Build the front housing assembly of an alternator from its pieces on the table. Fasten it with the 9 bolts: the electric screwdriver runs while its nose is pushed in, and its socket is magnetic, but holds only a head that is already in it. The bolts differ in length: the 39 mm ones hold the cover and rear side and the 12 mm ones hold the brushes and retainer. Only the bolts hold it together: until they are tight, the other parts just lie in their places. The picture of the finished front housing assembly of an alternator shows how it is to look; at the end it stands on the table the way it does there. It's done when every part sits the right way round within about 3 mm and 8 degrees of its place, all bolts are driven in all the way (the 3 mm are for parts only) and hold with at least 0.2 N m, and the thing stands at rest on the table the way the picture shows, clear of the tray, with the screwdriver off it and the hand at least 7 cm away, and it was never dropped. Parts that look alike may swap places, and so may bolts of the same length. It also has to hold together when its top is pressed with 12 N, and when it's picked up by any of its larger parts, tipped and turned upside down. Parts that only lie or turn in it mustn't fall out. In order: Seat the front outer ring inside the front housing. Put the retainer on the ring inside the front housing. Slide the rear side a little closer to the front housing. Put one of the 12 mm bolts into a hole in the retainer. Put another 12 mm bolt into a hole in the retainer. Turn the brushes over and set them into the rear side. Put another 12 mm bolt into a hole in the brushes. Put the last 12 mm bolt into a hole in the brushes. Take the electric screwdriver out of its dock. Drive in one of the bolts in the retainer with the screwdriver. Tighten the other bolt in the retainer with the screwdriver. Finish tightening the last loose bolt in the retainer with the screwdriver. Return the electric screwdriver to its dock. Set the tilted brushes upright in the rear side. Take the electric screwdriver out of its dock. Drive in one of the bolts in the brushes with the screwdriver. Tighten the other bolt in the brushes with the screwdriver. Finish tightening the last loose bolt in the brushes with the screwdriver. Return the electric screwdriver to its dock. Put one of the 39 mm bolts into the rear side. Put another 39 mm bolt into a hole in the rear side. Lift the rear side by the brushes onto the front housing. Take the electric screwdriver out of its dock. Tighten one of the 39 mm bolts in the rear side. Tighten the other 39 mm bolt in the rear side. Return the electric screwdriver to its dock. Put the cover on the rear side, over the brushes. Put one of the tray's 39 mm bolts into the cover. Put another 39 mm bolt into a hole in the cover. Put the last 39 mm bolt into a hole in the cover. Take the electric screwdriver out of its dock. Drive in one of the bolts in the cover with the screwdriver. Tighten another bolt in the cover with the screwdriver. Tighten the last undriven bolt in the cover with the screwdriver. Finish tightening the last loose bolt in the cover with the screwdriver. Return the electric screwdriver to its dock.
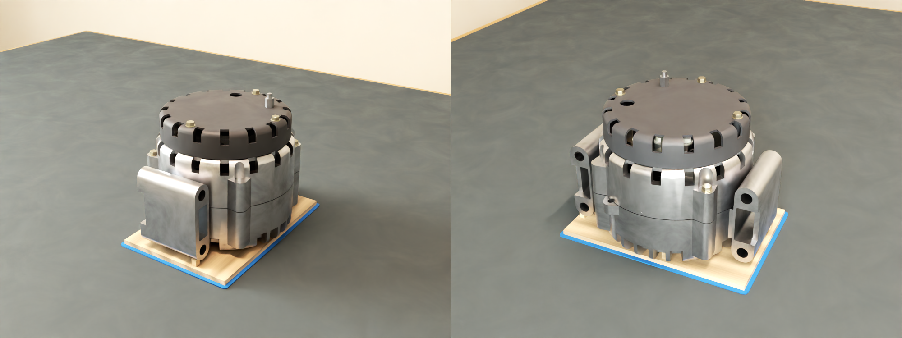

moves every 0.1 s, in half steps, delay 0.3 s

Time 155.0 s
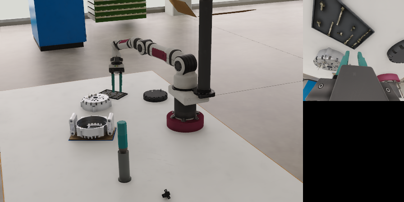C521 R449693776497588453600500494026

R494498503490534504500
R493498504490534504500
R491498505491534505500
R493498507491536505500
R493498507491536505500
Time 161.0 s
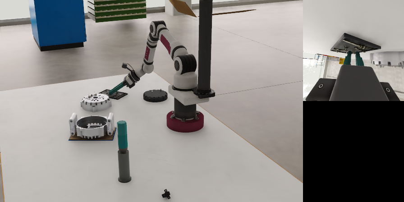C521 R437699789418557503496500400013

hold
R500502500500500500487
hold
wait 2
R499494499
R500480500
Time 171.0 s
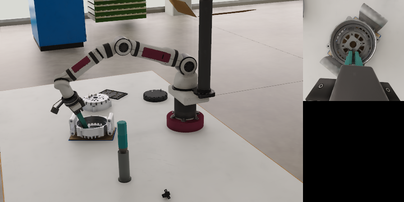C521 R424692663527593526551509414008

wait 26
R499502501499500499500
R499504501496500498500
R500504500496500498500
hold
R501502501497500497500
R500504503
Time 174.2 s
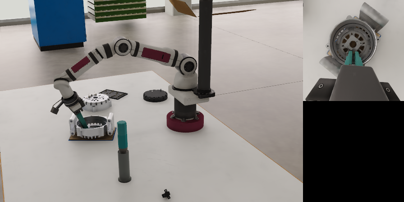C521 R424693663528593524551507414008

R499504501
R500504500
R500504500
R500504500
R500504500
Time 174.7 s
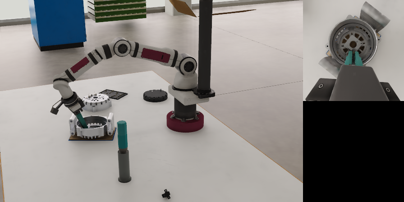C521 R424694663529593523551505414008

R499504499
R499506499
R500500500
hold
hold
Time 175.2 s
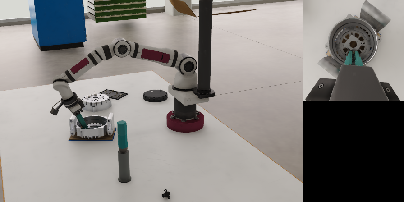C521 R423694663530593523551505414008

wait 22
R499498499
R499496499
R500496500497500500500
R501498499
R501502499
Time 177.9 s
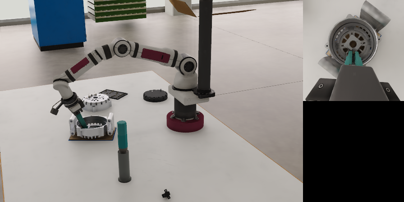C521 R423694663529593523551505414008

hold
R500504500
R500504500
R500504500
R500504500
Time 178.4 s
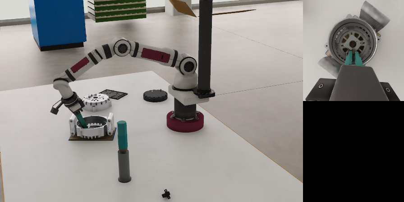C521 R424694663529593522551504414008

hold
R500506500
R501508499
R500500500
hold
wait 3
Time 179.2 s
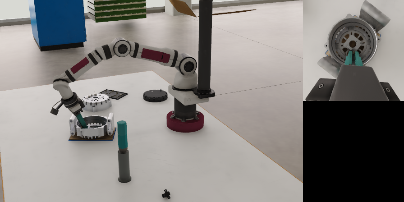C521 R423694663529593522551504414008

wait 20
R501498501
R501496501
R501496501
R503500500
R501502499
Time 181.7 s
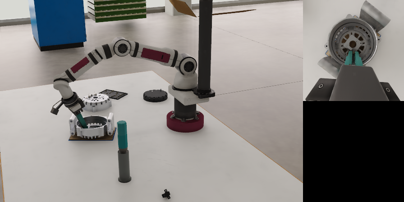C521 R424694663529593522551504414008

R500504500
R499504501
R499504501
R500504500
R500506500
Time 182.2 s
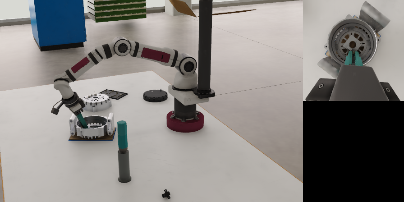C521 R424694663530593522551504414008

R500510500
R500500500
hold
hold
hold
hold
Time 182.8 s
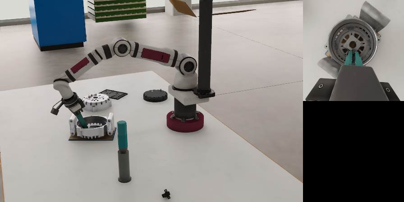C521 R424694663529593522551504414008

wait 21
R500498500
R499496499
R499496499499500499500
R500500500
R500504500
R500504500
R501504499
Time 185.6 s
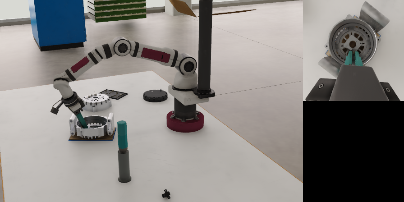C521 R424693663530593521551503414008

R501504499499500501500
hold
R499502501
R499504501
R500506500
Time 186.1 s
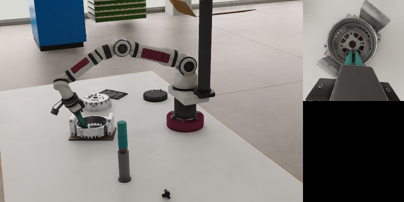C521 R424695663529593521551503414008

R501508499
hold
R500502500
hold
hold
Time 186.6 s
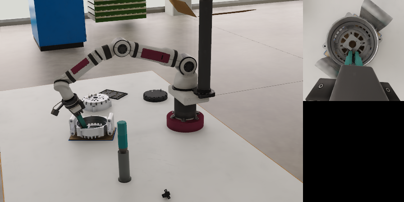C521 R424696663529593521551503414008

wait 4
R500502500500500500515
R500502500500500500505
hold
hold
R500494500
R500482500
R501468501
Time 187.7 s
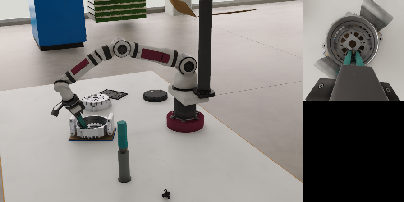C521 R424696663529593521551503414013

R501456501
R500456500
R500464500
R501476499
hold
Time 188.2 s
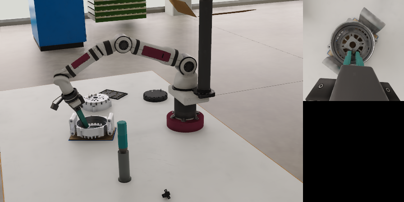C521 R424686663529593521551503414013

hold
hold
hold
hold
hold
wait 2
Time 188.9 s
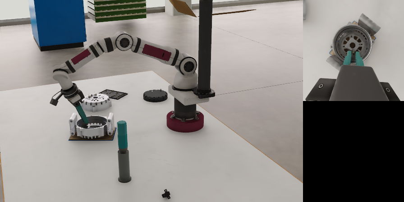C521 R424684663529593521551503414013

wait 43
R500500500500500500513
R499496514500498500500
R497490535500496500500
R497482557499494501500
R498476575497492503500
R496476590497490503500
R495480596499488501500
R498482599499488501500
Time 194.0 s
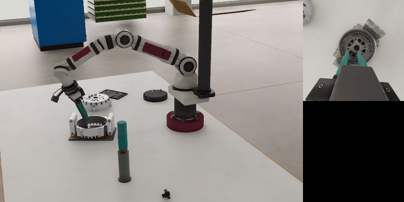C521 R424682672528594521554503416026

R504482602497488503500
R506486602498488504500
R508488601500488503500
R511492601499488501500
R512494603497486503500
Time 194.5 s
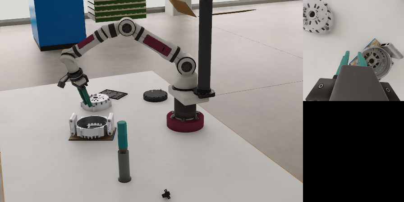C521 R424676699523595520562501422026

R514498601497486503500
R514502598499488501500
R515510600499488501500
R516516601499488501500
R515520600500490503500
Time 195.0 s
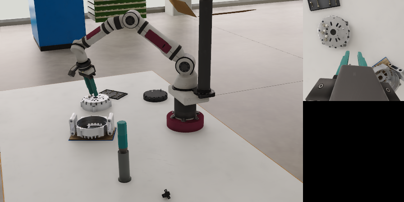C521 R427675726518597519571501430026

R514522598500490503500
R518524597497488503500
R522524596497488503500
R525524593499490501500
R528524593499490501500
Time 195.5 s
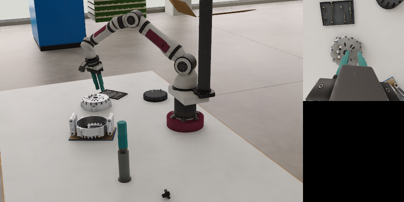C521 R432680755513598517579500438026

R532524592500490503500
R535526592500490503500
R534526585499490501500
R532526577499492501500
R525522561500494500500
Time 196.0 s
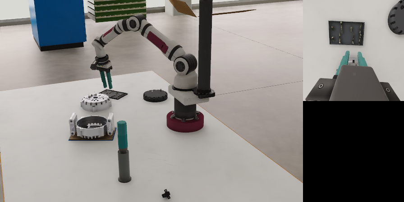C521 R440686778510598516584500445026

R520518546500496500500
R513512529501498501500
hold
hold
hold
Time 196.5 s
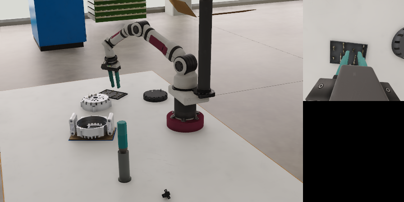C521 R447692795508599515587500450026

hold
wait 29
R500500500500500500487
R501512501
R501526501
R501530501
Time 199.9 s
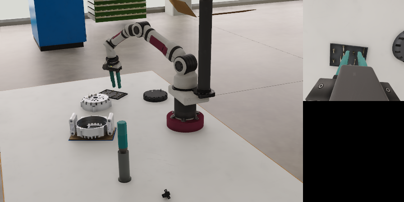C521 R447692795508598515587500451026

R501526501
R500524500
R500522500
R500514500
hold
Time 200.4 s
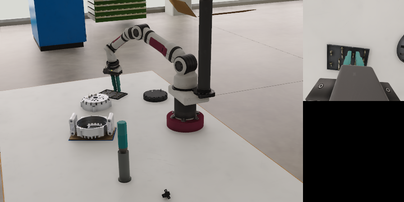C521 R448699795508598515587500450013

hold
R500502500500500500487
hold
hold
hold
hold
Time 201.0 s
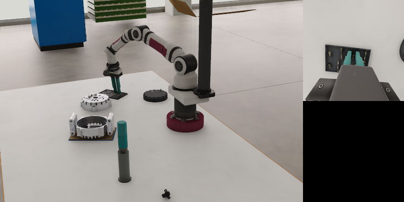C521 R448701795508598515587500451009

R500492497
R500480497
R500472500
R501474501
R501484501
hold
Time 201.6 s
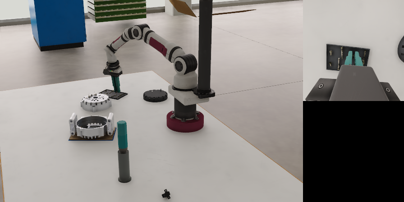C521 R448697795508598515587501451008

R500498500
hold
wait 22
R500500500500506500500
R500502500500514500500
R501502499500522500500
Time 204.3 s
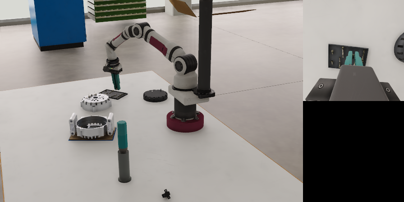C521 R448695795508598515587500451008

R503502497500528500500
R503502497500534500500
R503504497500536500500
R501504499500536500500
R501504499499536499500
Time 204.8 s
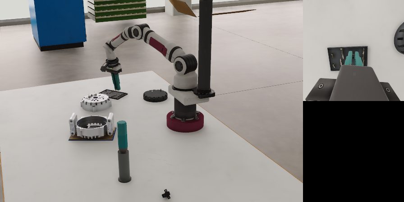C521 R448696795512598513574500432008

R501502499500538500500
R503502497500538500500
R503502497500536500500
R501504499500536500500
R501504499500536500500
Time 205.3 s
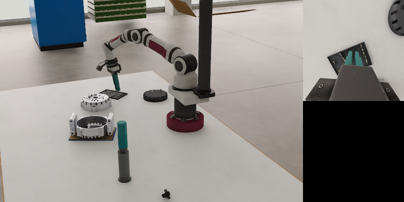C521 R449696794516598508545500411008

R503502497500536500500
R503502497500536500500
R501502499500532500500
R501504499500524500500
R500506500500516500500
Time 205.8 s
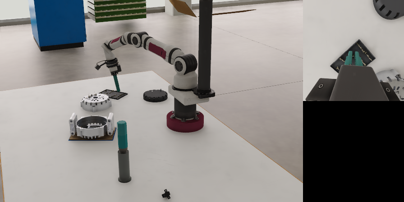C521 R450697794517598502513499401008

R500506500500510500500
R500504500
hold
hold
hold
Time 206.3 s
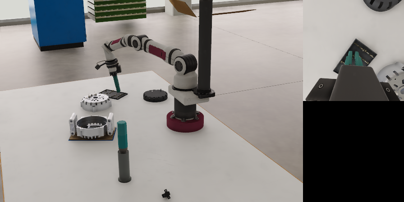C521 R450698794518598499498499400008

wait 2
R500504500
R500508500
R500510500
R500510500
R500510500
R500510500
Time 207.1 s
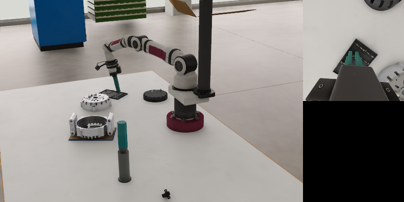C521 R450700794518598499498499400008

R500510500
R500500500
hold
hold
hold
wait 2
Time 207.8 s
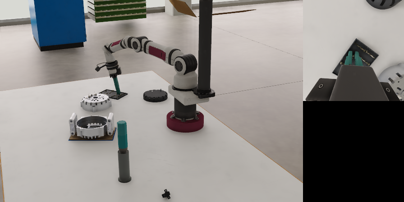C521 R450701794518598499499499400008

hold
R500500500500500500514
R500500500500500500506
hold
hold
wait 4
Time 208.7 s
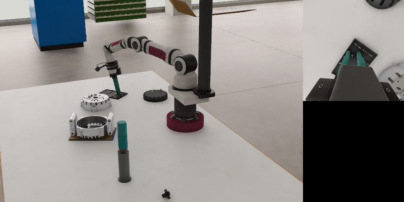C521 R450701793518598499498499400022

R500500500500500500512
R500488500
R500470500
R501460501
R500460503
R499474501
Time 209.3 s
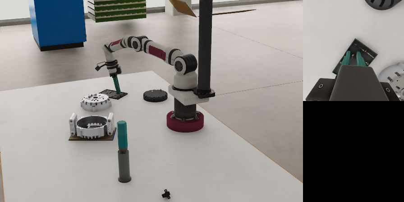C521 R450697794517598499499499400026

R500488500
hold
hold
hold
hold
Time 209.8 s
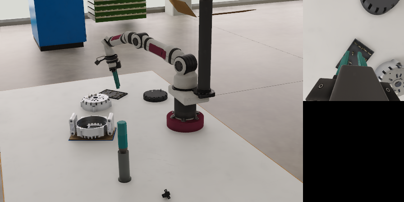C521 R450692794517598499499499400026

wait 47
R500502500500500503500
R500502500500500508500
R497502500501498516500
R497502500499498523500
R496502498497498530500
R494502497498500534500
R494500497500500535500
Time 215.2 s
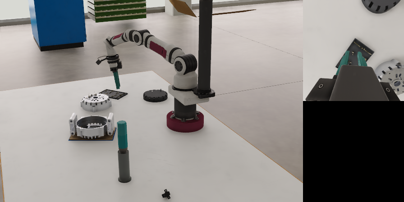C521 R449693794509600499499499400026

R496498498500500535500
R497500500500500535500
R497500500500500535500
R497498500498500534500
R499498499498500534500
